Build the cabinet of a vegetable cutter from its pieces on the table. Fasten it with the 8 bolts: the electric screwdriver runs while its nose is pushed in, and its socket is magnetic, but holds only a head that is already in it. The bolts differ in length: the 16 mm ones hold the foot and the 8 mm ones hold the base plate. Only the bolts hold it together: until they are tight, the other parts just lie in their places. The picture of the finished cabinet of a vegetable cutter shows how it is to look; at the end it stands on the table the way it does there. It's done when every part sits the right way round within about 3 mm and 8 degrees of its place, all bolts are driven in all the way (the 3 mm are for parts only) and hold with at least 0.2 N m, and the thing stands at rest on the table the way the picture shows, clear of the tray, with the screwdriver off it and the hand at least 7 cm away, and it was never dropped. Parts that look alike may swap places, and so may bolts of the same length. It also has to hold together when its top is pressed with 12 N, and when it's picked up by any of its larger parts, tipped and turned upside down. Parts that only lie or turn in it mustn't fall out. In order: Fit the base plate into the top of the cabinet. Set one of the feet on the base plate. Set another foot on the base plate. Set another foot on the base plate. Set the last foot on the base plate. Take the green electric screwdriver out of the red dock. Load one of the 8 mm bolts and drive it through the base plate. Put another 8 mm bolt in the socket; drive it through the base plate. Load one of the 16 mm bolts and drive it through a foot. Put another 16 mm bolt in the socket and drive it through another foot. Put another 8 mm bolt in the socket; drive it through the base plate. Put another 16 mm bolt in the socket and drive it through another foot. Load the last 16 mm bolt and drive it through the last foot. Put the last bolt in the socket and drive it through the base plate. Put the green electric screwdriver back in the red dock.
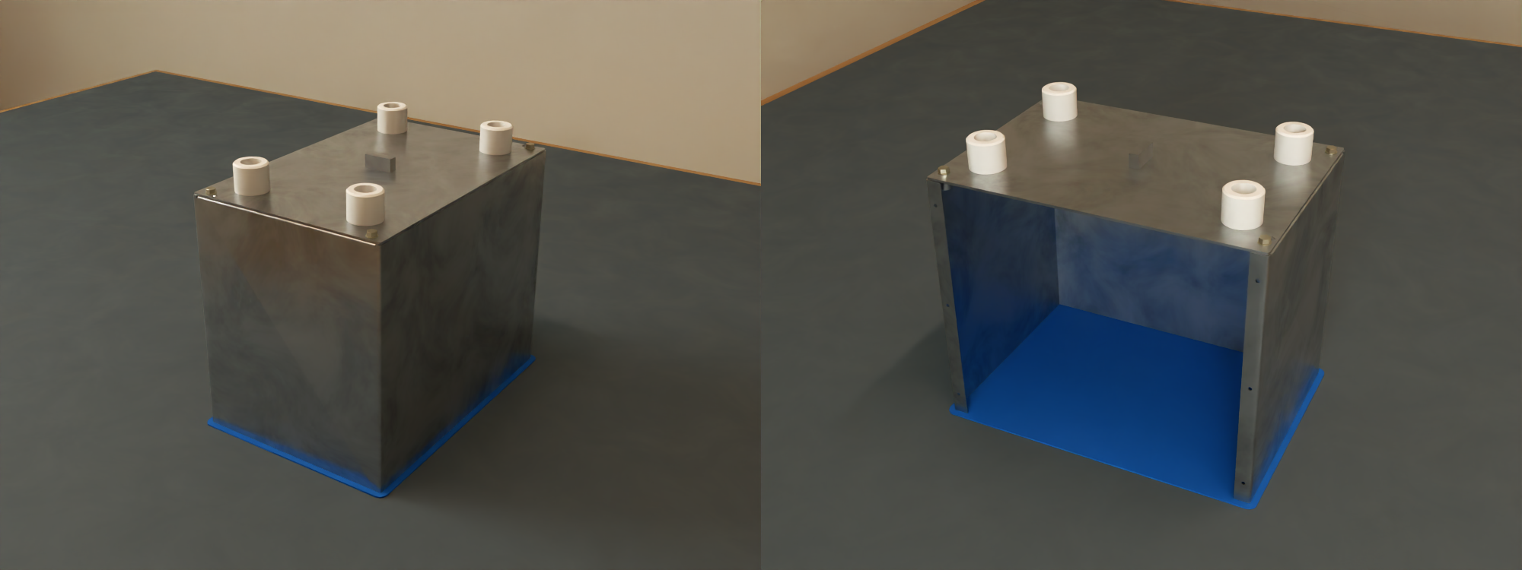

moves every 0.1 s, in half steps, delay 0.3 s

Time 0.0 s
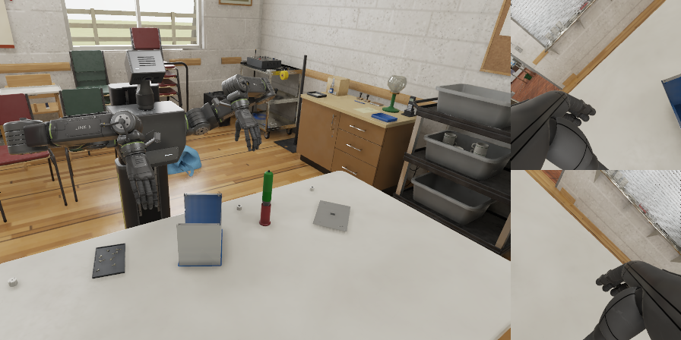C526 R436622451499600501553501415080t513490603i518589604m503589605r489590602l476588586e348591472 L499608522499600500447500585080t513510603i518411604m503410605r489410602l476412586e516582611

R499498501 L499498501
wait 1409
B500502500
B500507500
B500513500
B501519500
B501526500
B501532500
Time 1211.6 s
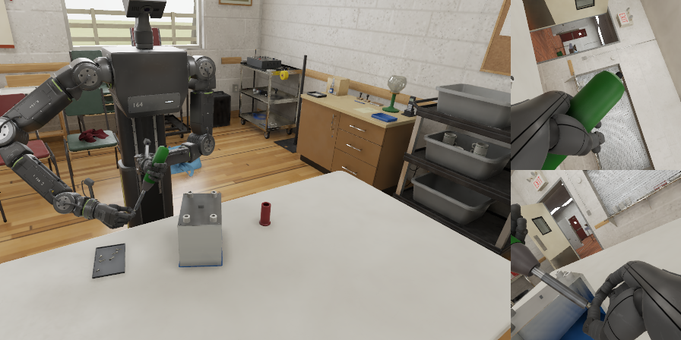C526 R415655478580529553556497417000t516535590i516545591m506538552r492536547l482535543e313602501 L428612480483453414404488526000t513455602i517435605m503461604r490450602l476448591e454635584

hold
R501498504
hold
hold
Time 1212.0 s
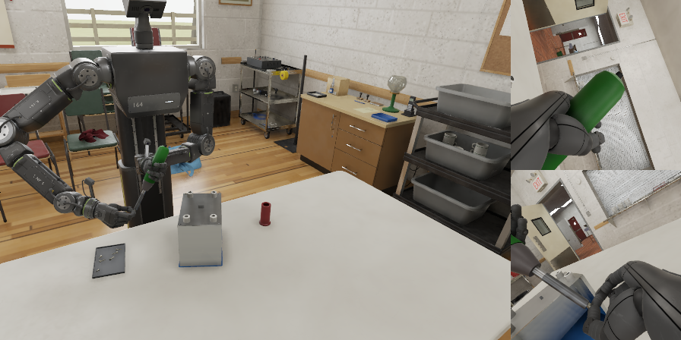C526 R415655479581529552555497416000t515535590i516545591m506538552r492536547l482535543e313602502 L428612481482453414404488526000t513455602i517435605m503461604r490450602l477448591e454635584

hold
Rt502505497
hold
hold
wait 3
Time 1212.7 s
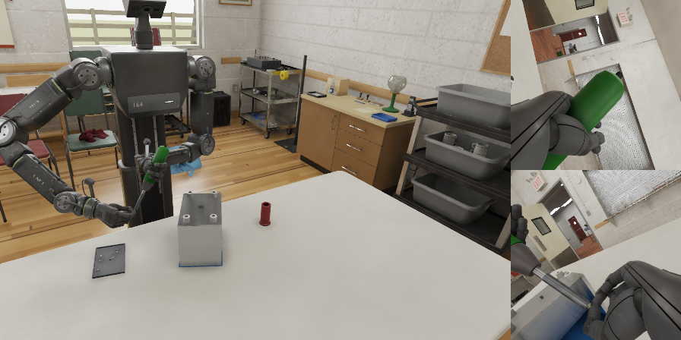C526 R415655479580529552555497417000t515535590i516545591m506538552r492536547l482535543e313602502 L428612480482453413404488526000t513455602i517435605m503461604r490450602l477448591e454635584

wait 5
R500500503
R499502501
R499504501
R499504501
R497506500t501505498
hold
hold
hold
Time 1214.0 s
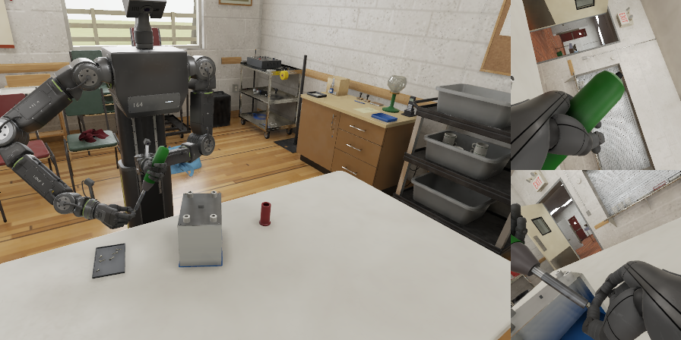C526 R415655479580529552555497417000t516535590i516545590m506538552r492536547l482535543e313602502 L428612480482453413404488526000t513455602i517435605m503461604r490450602l477448591e454635584

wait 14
Ll500501500
hold
hold
Rt500505497
hold
Ll501502500
hold
hold
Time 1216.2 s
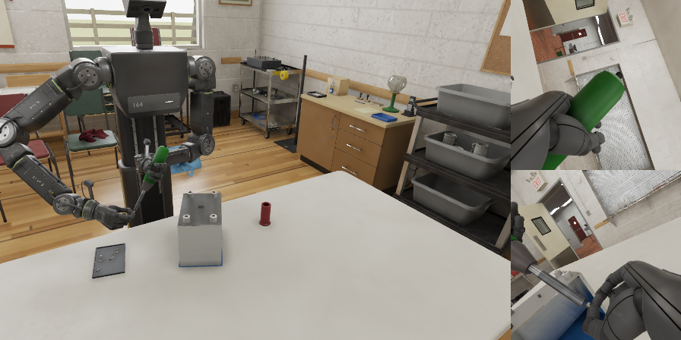C526 R414656478580529552555497417000t516535590i516545591m506538552r492536547l482535543e313602502 L428612480482453414404488526000t513455602i517435605m503461604r490450602l476448591e454635584

hold
hold
Ri500496499
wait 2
R500498506499500499500
R500498506496504496500
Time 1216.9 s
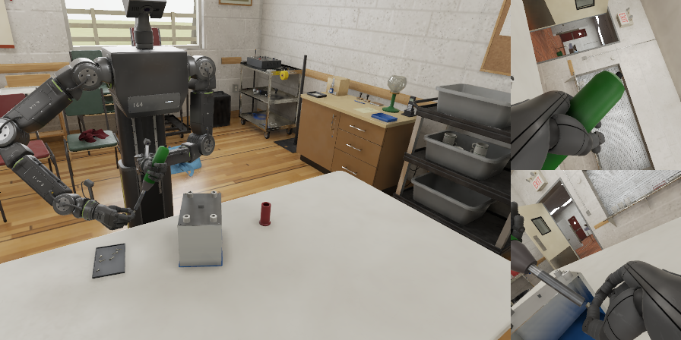C526 R414656478580529552555497417000t516535590i516545591m506538552r492536547l482535543e313602502 L428612480482453414404488526000t513455602i517435605m503461604r490450602l476449592e454635584

R500498506494506492500
R500498506493506490500
R501496504
R503494503497498497500
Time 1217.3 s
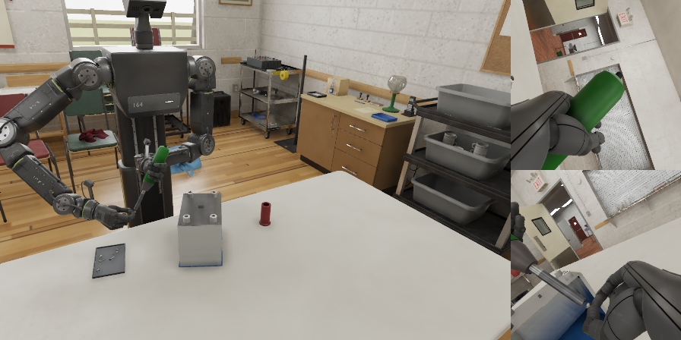C526 R414656478581528552555496416000t516535590i516545591m506538552r492536547l482535543e313603502 L428612480482453414404488526000t513455602i517435605m503461604r490450602l476449592e454635584

R503494503503494500500
R504494504504492501500
R503494503501496501500
R501496504499502501500
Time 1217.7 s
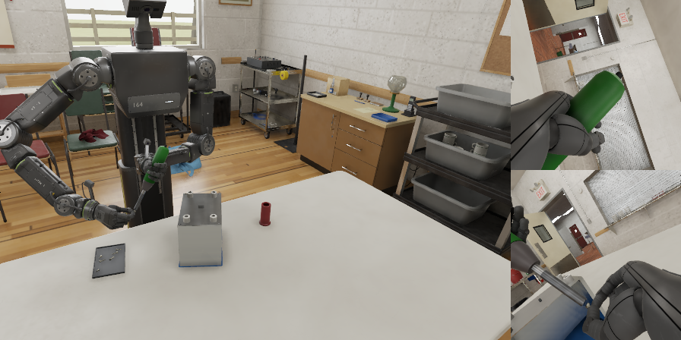C526 R415656479583526549553491415000t516535590i516545591m506538552r492536547l482535543e313605505 L428612481482453414404488526000t513455602i517435605m503461604r490450602l476449592e454635584

R500496503i501496498
R500496503499500499500
hold
R501498501500498500500
